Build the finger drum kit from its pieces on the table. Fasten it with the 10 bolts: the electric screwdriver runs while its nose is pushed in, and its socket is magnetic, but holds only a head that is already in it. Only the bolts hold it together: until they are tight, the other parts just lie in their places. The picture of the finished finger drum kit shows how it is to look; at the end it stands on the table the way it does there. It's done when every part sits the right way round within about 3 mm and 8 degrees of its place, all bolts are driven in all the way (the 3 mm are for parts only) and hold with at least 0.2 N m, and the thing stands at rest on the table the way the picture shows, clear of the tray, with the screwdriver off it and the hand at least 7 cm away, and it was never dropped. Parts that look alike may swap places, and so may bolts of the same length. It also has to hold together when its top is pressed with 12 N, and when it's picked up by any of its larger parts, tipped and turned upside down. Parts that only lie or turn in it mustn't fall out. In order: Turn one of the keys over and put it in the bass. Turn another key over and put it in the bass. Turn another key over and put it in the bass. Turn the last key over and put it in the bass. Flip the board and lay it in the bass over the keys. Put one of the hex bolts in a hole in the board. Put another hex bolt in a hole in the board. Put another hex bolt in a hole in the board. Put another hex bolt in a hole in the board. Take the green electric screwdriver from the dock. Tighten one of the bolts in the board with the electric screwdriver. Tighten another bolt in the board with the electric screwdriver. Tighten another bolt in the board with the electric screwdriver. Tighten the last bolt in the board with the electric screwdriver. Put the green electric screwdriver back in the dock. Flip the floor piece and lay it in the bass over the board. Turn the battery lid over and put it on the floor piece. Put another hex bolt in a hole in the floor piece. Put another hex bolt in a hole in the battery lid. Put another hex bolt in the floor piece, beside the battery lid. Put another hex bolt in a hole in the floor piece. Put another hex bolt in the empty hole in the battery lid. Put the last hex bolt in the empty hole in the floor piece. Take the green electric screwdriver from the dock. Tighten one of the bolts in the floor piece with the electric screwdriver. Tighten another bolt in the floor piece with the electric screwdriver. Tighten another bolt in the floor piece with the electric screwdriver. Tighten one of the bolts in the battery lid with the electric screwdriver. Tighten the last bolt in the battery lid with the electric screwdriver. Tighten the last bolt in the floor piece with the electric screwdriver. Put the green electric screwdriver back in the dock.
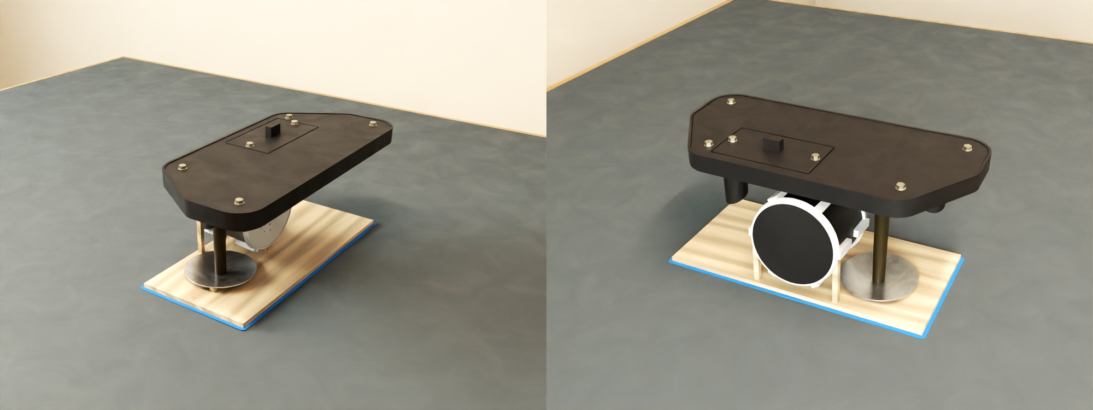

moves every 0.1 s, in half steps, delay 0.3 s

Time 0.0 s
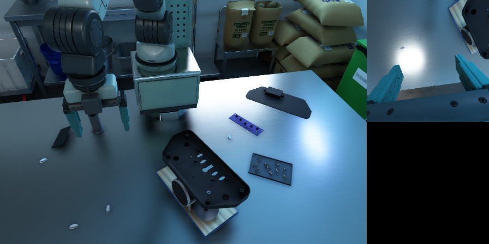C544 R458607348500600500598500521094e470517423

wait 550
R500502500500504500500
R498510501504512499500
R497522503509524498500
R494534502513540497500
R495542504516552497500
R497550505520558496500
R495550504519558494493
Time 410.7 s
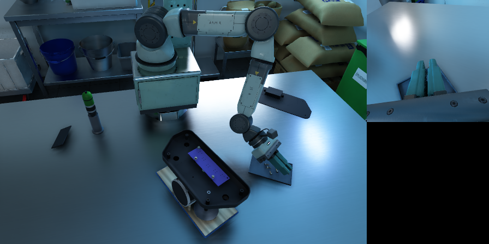C544 R595680373567543440433500426008e565582445

R500466500
R500484500
hold
hold
R500500500
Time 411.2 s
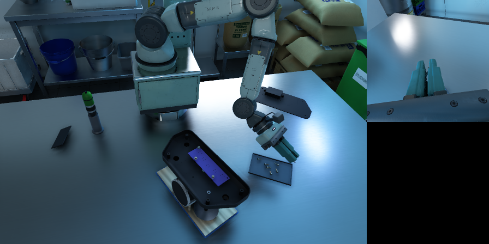C544 R595664373567543440433500426008e562567448

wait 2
R500502500500502500500
R499506496501504502500e498498494
R495514488504506505500
R493520482505508506500e495498478
R490528479508512509500e492498472
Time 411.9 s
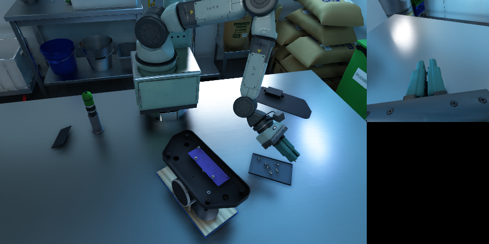C544 R595663373567543439432500426008e562567448

R486530475512516511500
R485530473516516513500e488492471
R485528476517516514500e484486466
R483522477519518516500
R483512477521516516500e478474471
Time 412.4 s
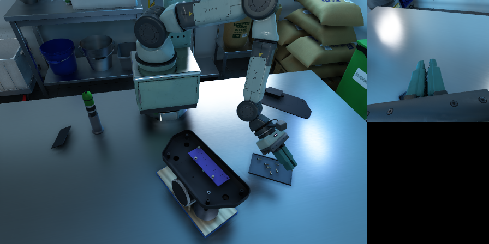C544 R593670368556553436425500434008e561567443

R482504479526516518500
R479494478528514518500
R478484480528514518500
R475474479530512517500
R472462482533510517500
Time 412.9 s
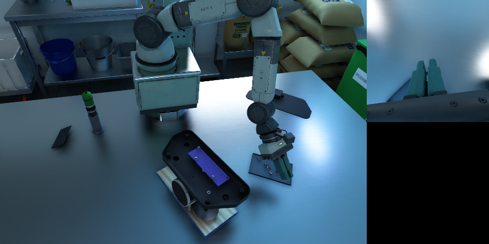C544 R588674362537572442416500446008e555561435

R469452482533508517500
R466446482530508517500
R460438481531508515500e422462445
R457432484530506514500
R450424482529504512500e420472452
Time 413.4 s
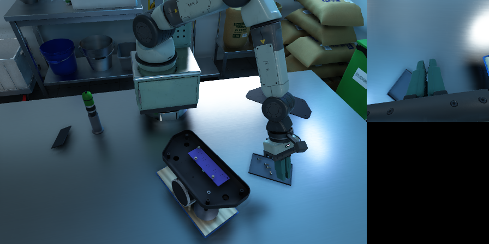C544 R581664356519591462411500455008e541549422

R449424486529504512500e427478460
R443418485526504512500e430480467
R441414490526504512500
R438414492525504511500e442484481
R440416494523504509500
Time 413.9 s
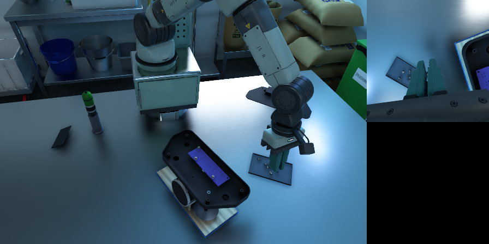C544 R568644352506599487408500460008e521540410

R438418495521502509500e448486489
R439420499516502507500
R443428501515502505500e458488497
R450436503515502505500
R456444503512502505500e471492496
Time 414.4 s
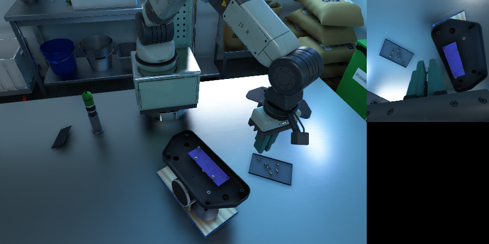C544 R551621350497600507407500462008e505535405

R464454504508502504500
R473468502505502503500
R484480503504500502500
R493492501
hold
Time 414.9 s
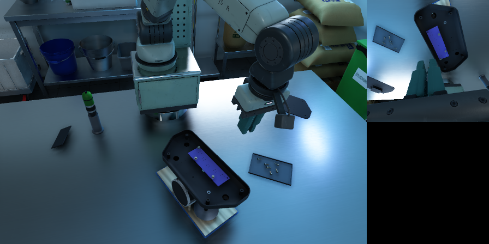C544 R539605351494598517407500464008e496532405

R500500500
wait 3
R500506500
R500522500
R502544499
R502570499
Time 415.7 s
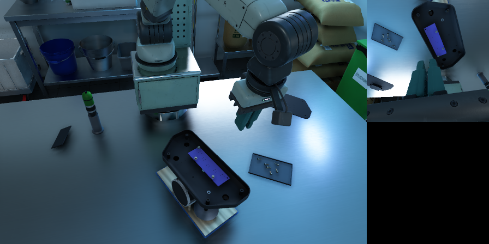C544 R538604351493598518407500464008e495531406

R499592498
R499600498
R500600500
R500602500
R500600500
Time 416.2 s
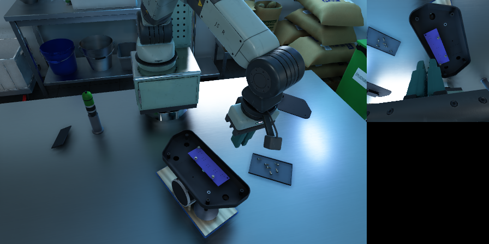C544 R538621351493598519407500464008e496535402

R500596503
R500584503
R501562502
R501542502
R503516500
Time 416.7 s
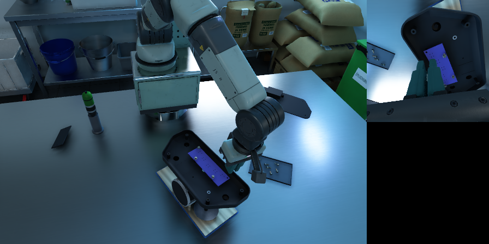C544 R537648351493598519407500464008e498546394

hold
R500500500
hold
hold
hold
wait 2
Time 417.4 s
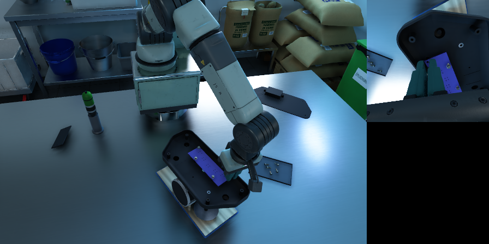C544 R538655351493598518407500464008e499551391

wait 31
R500502500
R502508499
R502510499
R502510499
R502510499
R502510499
R502506499
R500504500
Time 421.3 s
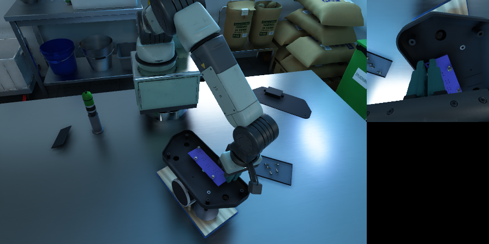C544 R538658351493598518407500464008e499552391

R500504500
hold
R500502500
R500502500
R500504500
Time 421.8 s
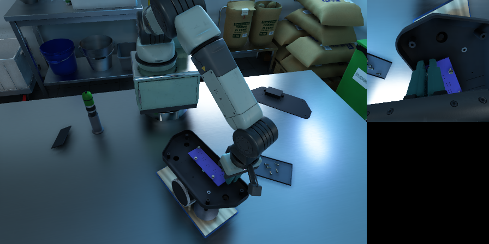C544 R538659351493598518407500464008e500553390

R501504502
R500504503
R500506500
hold
R500504500
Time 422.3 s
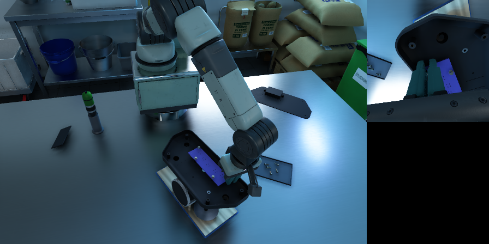C544 R538660351493598518407500464008e500553390

R500504500
R500506500
hold
hold
hold
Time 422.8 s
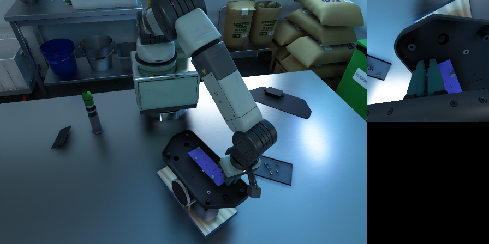C544 R538661351493598518407500464008e500554390

hold
hold
hold
hold
hold
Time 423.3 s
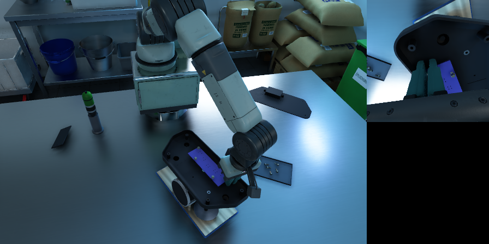C544 R538661351493598518407500464008e500554389

hold
hold
hold
hold
hold
hold
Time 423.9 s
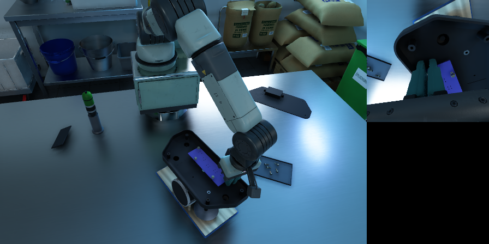C544 R538661351493598518407500464008e500554389

hold
hold
hold
hold
hold
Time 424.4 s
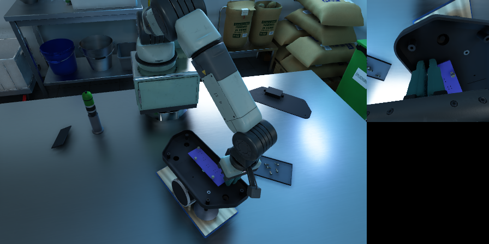C544 R538661351493598518407500464008e500554389

hold
hold
hold
hold
hold
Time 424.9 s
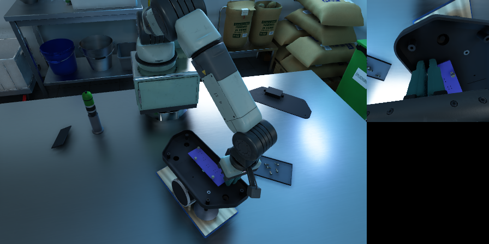C544 R538661351493598518407500464008e500554389

hold
hold
hold
hold
hold
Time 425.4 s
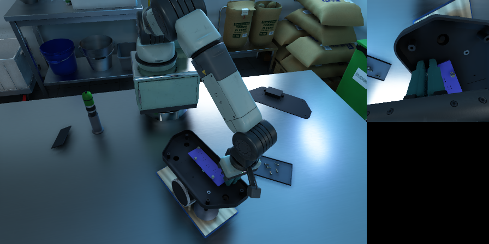C544 R538661351493598518407500464008e500554389

hold
hold
hold
hold
hold
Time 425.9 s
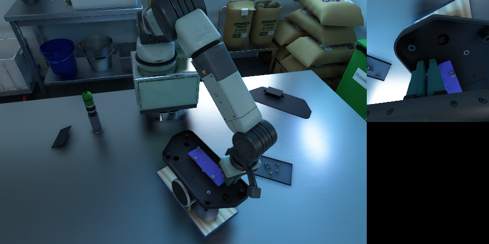C544 R538661351493598518407500464008e500554389

hold
hold
hold
hold
hold
hold
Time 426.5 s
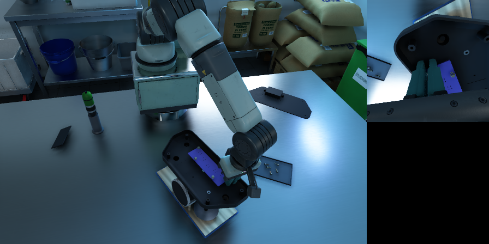C544 R538661351493598518407500464008e500554389

hold
hold
hold
hold
hold
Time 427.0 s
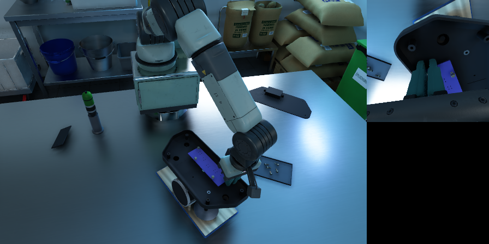C544 R538661351493598518407500464008e500554389

R500500500500500500515
R500500500500500500505
hold
hold
hold
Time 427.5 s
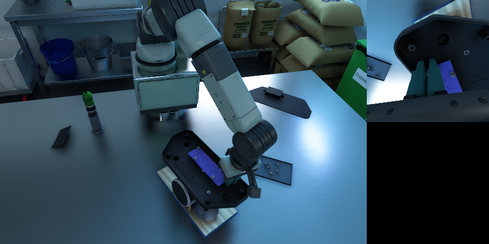C544 R538661351493598518407500464010e500554389

hold
R500492500
R500474500
R494454505498506501500
R477434517498518501500
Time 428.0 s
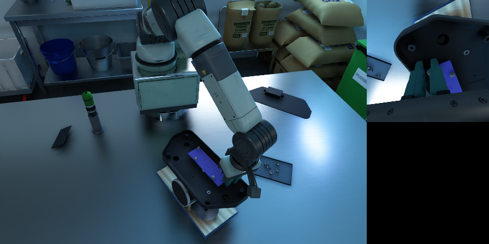C544 R538661351493598518407500464013e500554389

R462420527499528498500
R452420533499532498500
R448422534498534501500
R445420534498536501500
R443420535498538501504
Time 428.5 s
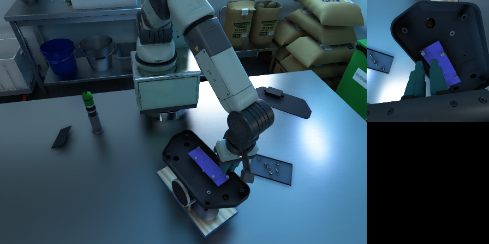C544 R534647354495598518403500476013e495542396

R443424538500540500500
R441426539500542500513
R437432540497544500500
R436442542497546503514
R428446545498550501500
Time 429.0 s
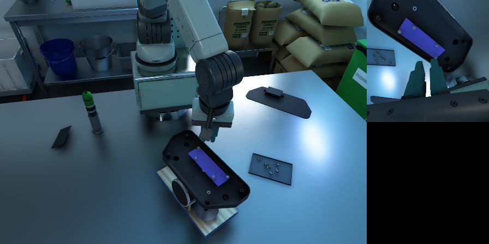C544 R519626364501599516401499510015e484523413

R426452549498552501514
R422458550497554503500
R419468550498554504507
R416474553500558503500
R419482550500558503500
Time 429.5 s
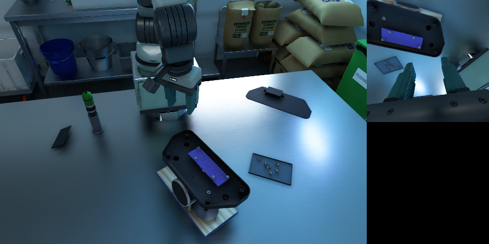C544 R500610376507599511415500553054e477510437

R415488548498560504500
R414494547498558504500
R410500548500558506500
R410506545501558504504
R407510542501558504500
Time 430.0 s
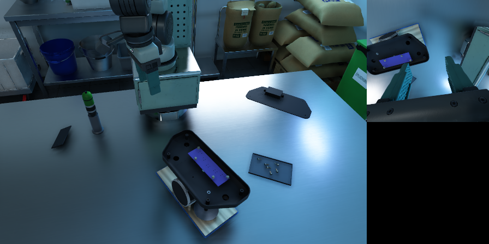C544 R481604388509599506450500587061e477505458

R409512541501556504500
R407514542501556504500
R408516546501556504500
R408516552502558506500
R414512557502556506500
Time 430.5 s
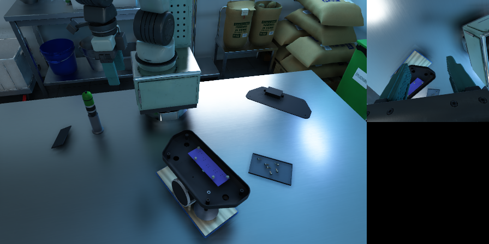C544 R456605401507600500503499600065e477505466

R418510564502558506500
R424514568503558503503
R431528567503554503500
R441548560504546505496
R457574545503534503500
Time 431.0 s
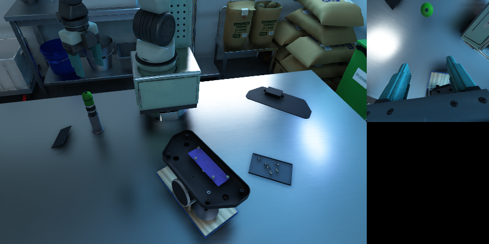C544 R432609415503600499554500584065e475505467

R472592526501520502500
R488594510501508502500
R497580503501502502500
R500560500
R502536499
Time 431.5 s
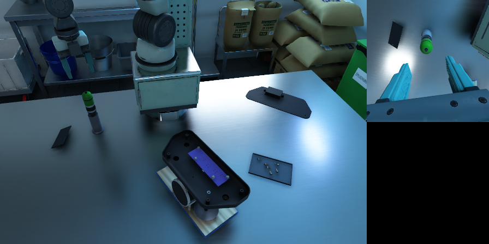C544 R416625430501600500585499553062e464506457

R502516499
hold
hold
hold
hold
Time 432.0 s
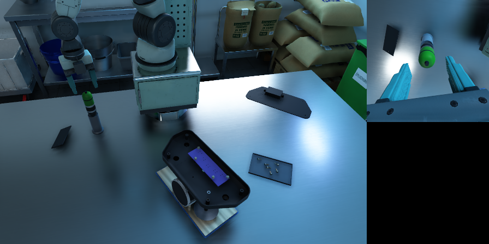C544 R416639430500600500585500552062e454510447

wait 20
R499506498
R499518498
R499532498
R500544500
R501550502
R502550499
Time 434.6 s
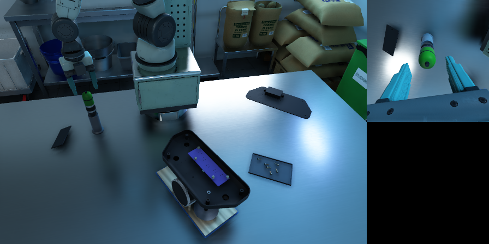C544 R416640430500600500585500552062e453511446

R499546498
R499540498
R499528498
hold
hold
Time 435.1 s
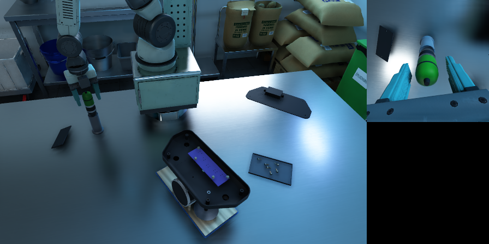C544 R416652430500600500585500552062e440517439

R500500500500500500460
R500500500500500500460
R500500500500500500460
R500500500500500500460
R500500500500500500490
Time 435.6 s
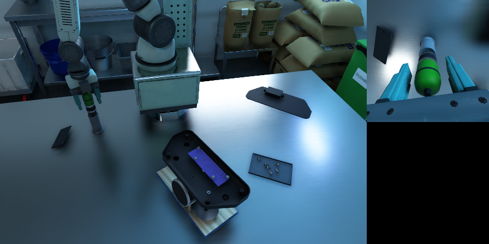C544 R416657430500600500585500552062e436520438

R500500500500500500490
R500500500500500500490
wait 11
R500498500
R500484500
R498462501
R498436501
R498416501
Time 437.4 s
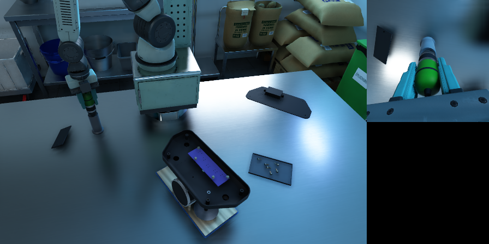C544 R415657430500600500585500552036e437520438

R500406500
R505406496500498500500
R519410479500492500500
R534416460500484500500
R548424446500474500500
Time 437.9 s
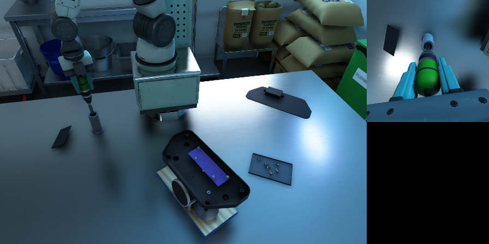C544 R415636430500600500585500553036e453510447

R558434438500468500500
R565444434500466500500
R569450433499466498500
R577458440499466498500
R587466445500464500500
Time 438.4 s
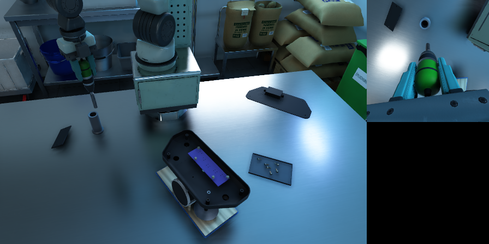C544 R427616418499600500572500569036e470505461

R594476449500464500500
R596484453499466498500
R600490460499466498500
R603492467500464500500
R603496476500464500500
